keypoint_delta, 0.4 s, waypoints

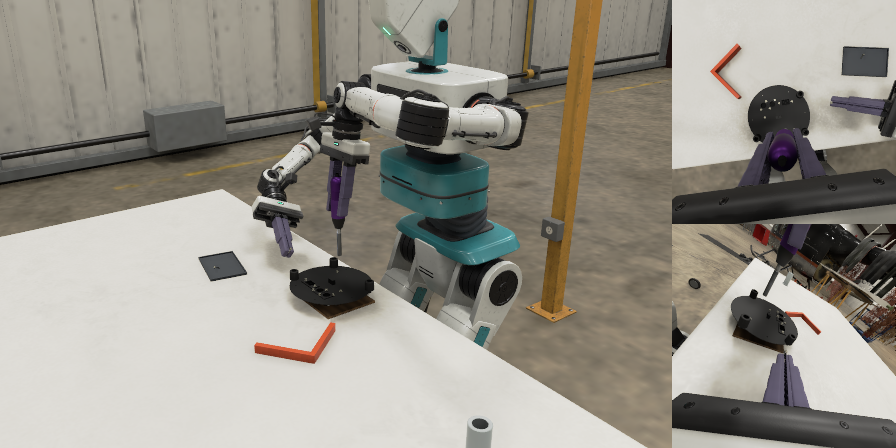R -135 685 1507, 23 41 -88, -83 -39 -40, 2. L -6 535 1411, -13 99 -10, -56 1 83, 33. Base. Camera 751, -1 38 93, 100 2 0

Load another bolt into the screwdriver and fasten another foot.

R540521513502430477505446486 L438484560503499493491500510 B500500500
